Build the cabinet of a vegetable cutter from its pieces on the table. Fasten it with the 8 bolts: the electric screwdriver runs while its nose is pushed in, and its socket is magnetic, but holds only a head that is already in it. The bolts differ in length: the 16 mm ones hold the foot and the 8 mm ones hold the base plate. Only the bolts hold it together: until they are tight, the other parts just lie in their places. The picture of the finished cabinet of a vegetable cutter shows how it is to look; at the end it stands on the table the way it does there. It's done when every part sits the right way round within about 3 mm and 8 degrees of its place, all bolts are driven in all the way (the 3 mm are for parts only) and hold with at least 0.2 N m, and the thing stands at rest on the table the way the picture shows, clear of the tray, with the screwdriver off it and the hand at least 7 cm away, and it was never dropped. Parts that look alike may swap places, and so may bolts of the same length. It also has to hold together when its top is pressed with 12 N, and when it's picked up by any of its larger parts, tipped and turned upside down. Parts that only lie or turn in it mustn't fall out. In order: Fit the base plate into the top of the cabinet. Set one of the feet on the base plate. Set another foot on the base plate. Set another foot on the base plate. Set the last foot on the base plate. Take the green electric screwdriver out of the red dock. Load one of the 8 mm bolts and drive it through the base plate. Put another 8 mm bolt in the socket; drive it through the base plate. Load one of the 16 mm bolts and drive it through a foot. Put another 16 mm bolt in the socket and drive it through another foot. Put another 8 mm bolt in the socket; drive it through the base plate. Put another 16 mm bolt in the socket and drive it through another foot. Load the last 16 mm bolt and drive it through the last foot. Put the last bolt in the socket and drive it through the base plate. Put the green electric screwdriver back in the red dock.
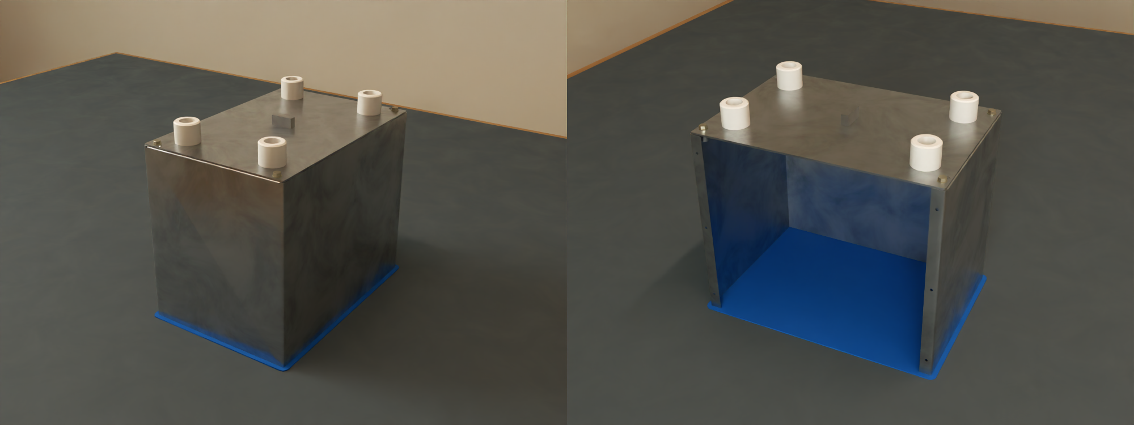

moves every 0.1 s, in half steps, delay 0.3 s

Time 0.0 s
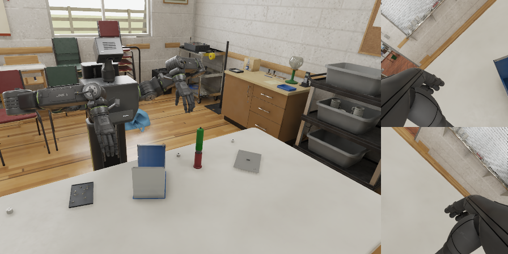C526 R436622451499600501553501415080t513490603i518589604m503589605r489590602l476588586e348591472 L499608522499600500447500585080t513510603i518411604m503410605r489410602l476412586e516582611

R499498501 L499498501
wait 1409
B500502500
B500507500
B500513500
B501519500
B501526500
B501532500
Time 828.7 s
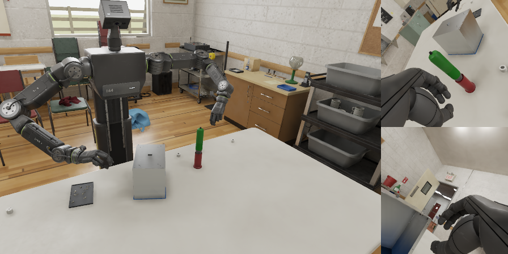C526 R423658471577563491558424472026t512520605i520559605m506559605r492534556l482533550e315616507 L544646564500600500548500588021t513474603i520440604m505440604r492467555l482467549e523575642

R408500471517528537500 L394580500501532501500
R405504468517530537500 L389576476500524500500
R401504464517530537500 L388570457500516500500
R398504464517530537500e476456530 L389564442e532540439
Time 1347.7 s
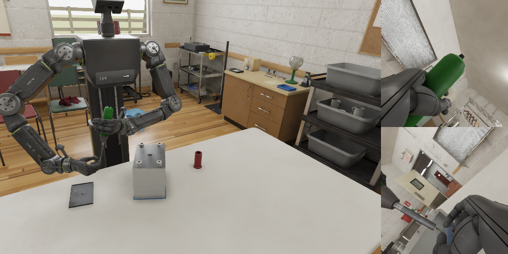C526 R414656478581495559559501419004t514528590i515552591m506537561r492534556l481533549e323604492 L413610481416464459449525582000t514455602i517435605m504462604r490450602l477449591e484626573

R480504492478500534500 L544446501506490494500
R482502493473502538500 L571446494506486491500
R480500495471502541500 L596456485507482490500t499474485
R477500495471502541500 L617468478508480489500m501511495e526496534
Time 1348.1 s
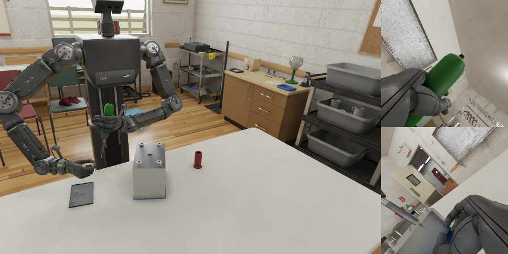C526 R410658474581506559559501419004t514527590i515552591m506536562r492534556l482533550e321601492 L415606481416465458449525582000t514455602i517435605m504462604r490450602l477449591e485626575

R476500496471500541500 L628480475508480489500
R476500496472500543500 L633488471510480490500
R475500497472500543500 L634496469510480490500m501512494
R475502497472500543500 L635504468510480490500
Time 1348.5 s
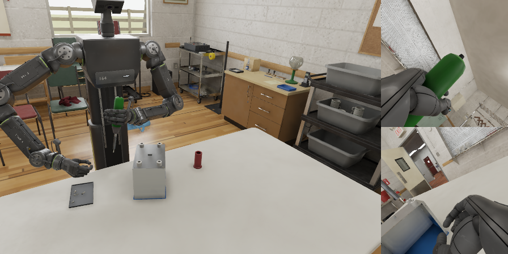C526 R407660473578529555558501418004t514527590i515552591m506536562r492534556l482533550e315593491 L426599479418470451444525579000t514455602i517435605m504462604r490450602l477449591e487627581

R476502499472500540500 L630514471510480487500
R477504500472502540500 L617524475510478487500
R479504499472502540500 L595534481510480487500
R479504502471500541500 L562536488508482491500
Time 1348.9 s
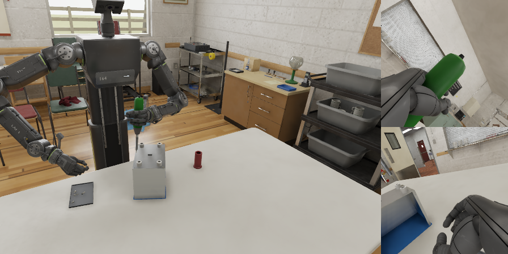C526 R402661471566558547557502418004t515527590i515552591m506536562r492534556l482533550e311585491 L450598472423479439436524573000t513455602i517435605m504461605r490450602l477449591e494624584

R480504503471500541500 L537530494506488494500
R480504503471500541500 L516522498
R483506503471502541500 L506512500
R486506503471502541500
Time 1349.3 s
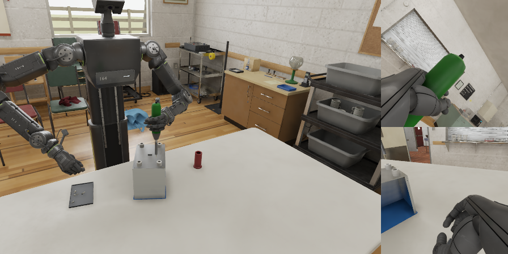C526 R398663470550579536556502417004t515527590i515552591m506536562r492534556l482533550e307582494 L467603468429487431430525567000t513455602i517435605m504461605r490450602l477449591e499621586

R490508504472502543500 Lt500475486
R493510504474502541500
R497510506473502538500
R499510504476500536500 L499498504501500499500
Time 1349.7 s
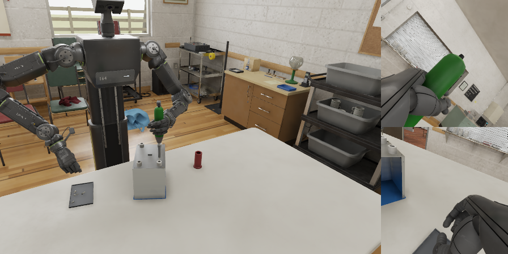C526 R394665470533592523555502417004t515527590i515552591m506536562r492534556l482533550e306583496 L469606467431489429428524565000t513455602i517435605m504461605r490450602l477449591e499621586

R500508506480500528500
R501506504486500520500
R500504503 L500498503m501512493
hold
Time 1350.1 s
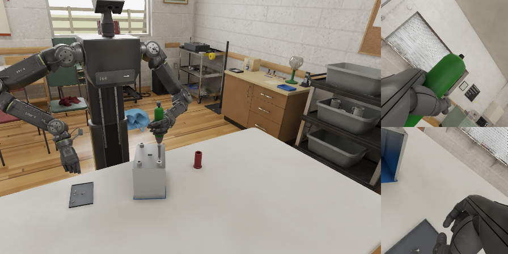C526 R392667470508599507554501416004t515527590i515552591m506536562r492534556l482533550e309589496 L469606467431489428428524565000t514455602i517435605m504461605r490450602l477449591e498621586

R500500503499500501500
hold
hold
R500498503
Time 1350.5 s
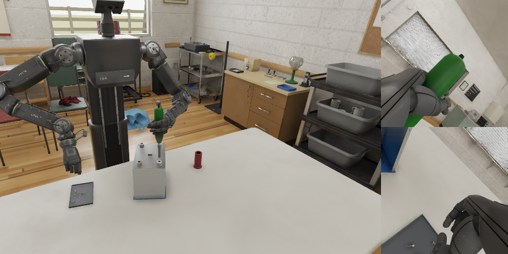C526 R392668469500600501554501416004t515527590i515552591m506536562r492534556l482533550e310592496 L469606467431489428428524565000t514455602i517435605m504462604r490450602l477449591e498621586

hold
hold
hold
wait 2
Lm501511495
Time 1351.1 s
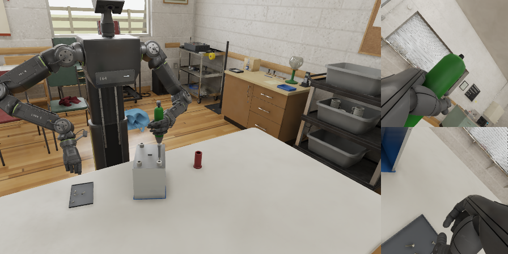C526 R392668470499600501554501416004t515527590i515552591m506536562r492534556l482533550e310593496 L469606467431489428428524565000t514455602i517435605m504462604r490450602l477449591e498621586

hold
hold
hold
Lm501512493
hold
Lm501512494
Lt499474485
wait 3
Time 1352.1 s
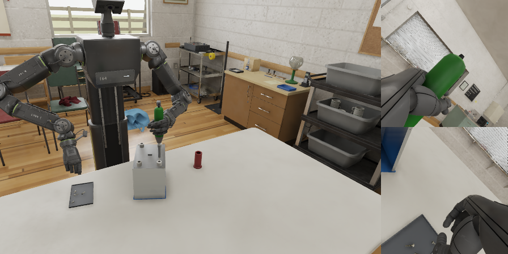C526 R392668470499600501554501416004t515527590i515552591m506536562r492534556l482533550e310593496 L469606467431489428428524565000t514455602i517435605m504461605r490450602l477449591e498621586

hold
hold
hold
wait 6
L500500503
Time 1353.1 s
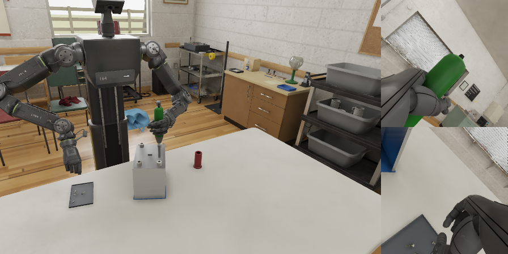C526 R392668470499600501554501416004t515527590i515552591m506536562r492534556l482533550e310593496 L469606467431489428428524565000t514455602i517435605m504461605r490450602l477449591e498621586

L499502501
L497506503
L499510501
L500512503
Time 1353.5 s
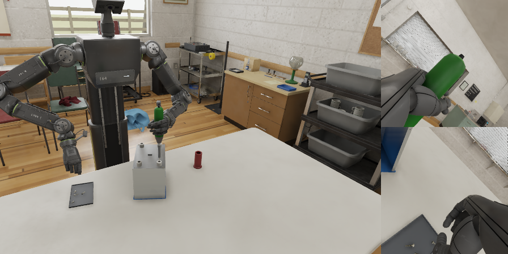C526 R392668470499600501554501416004t515527590i515552591m506536562r492534556l482533550e310593496 L469606467431489428428524565000t514455602i517435605m504461605r490450602l477449591e498621586

L503512503
L501512504
L500508503
L499506504
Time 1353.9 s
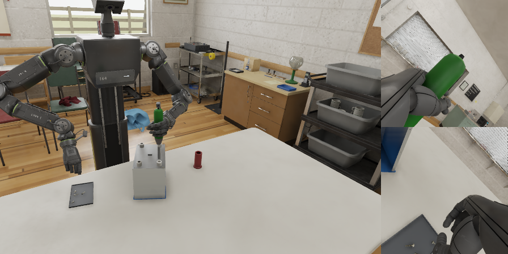C526 R392668470499600501554501416004t515527590i515552591m506536562r492534556l482533550e310593496 L469608467431489428428524565000t514455602i517435605m504461605r490450602l477449591e499621585

hold
L500500503
hold
Lm501512493
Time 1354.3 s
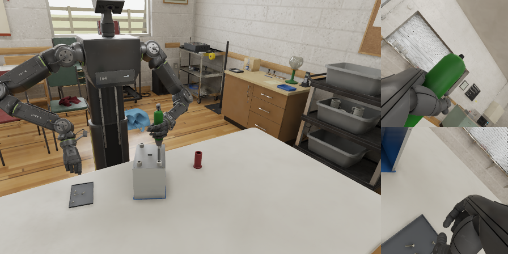C526 R392668470499600501554501416004t515527590i515552591m506536562r492534556l482533550e310593496 L469610467431489428428524565000t514455602i517435605m504461605r490450602l477449591e499620585

hold
hold
Lt500475486
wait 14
Lm501511495
hold
hold
Lm501512494
hold
L500498503
L500500503
L500502503
L500506503
L500508503
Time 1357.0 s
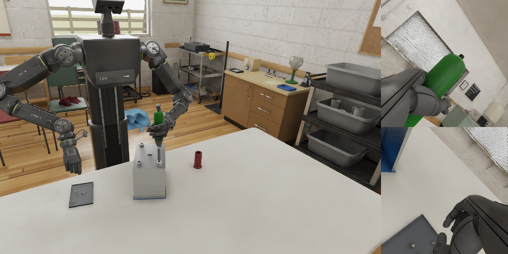C526 R392668470499600501554501416004t515527590i515552591m506536562r492534556l482533550e310593496 L469610467431489428428524565000t514455602i517435605m504461605r490450602l477449591e500620585

L500510503
L500510503
L500510503
L500510503
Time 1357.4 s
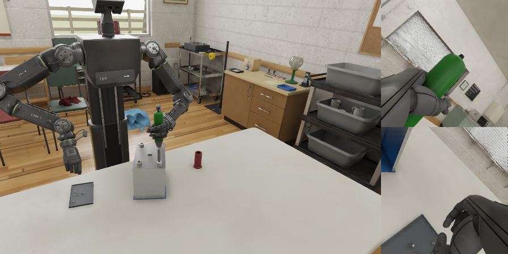C526 R392668470499600501554501416004t515527590i515552591m506536562r492534556l482533550e310593496 L469611467431489428428524565000t514455602i517435605m504461605r490450602l477449591e500620585

L500510503t499474485
hold
hold
L500506503
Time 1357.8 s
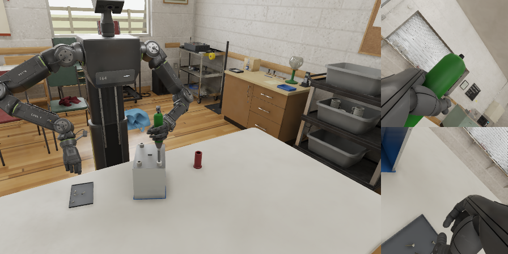C526 R392668470500600501554501416004t515527590i515552591m506536562r492534556l482533550e310593496 L469612467431489428428524565000t514455602i517435605m504461605r490450602l477449591e500619585

L500506503
Lm501512493
hold
hold
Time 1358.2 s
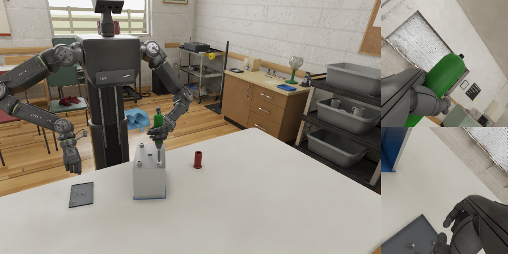C526 R392668470500600501554501416004t515527590i515552591m506536562r492534556l482533550e311593496 L469613467431490428428525565000t514455602i517435605m504461605r490450602l477449591e500619585

L500506503
hold
hold
hold
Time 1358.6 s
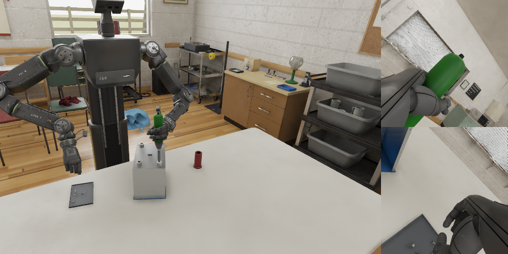C526 R392668470500600501554501416004t515527590i515552591m506536562r492534556l482533550e311593496 L469613467431490428428525565000t514455602i517435605m504462604r490450602l477449591e500619585

hold
L500506503
hold
hold
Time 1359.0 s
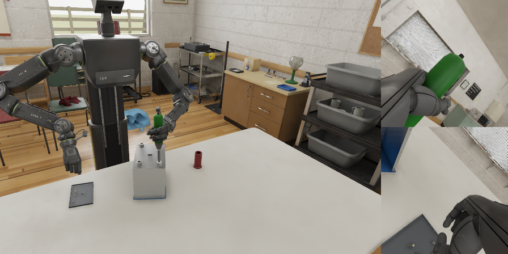C526 R392668470500600501554501416004t515527590i515552591m506536562r492534556l482533550e311593496 L469613467431490428428525565000t514455602i517435605m504462604r490450602l477449591e500619584

Lm501511495
hold
hold
Lm501512494
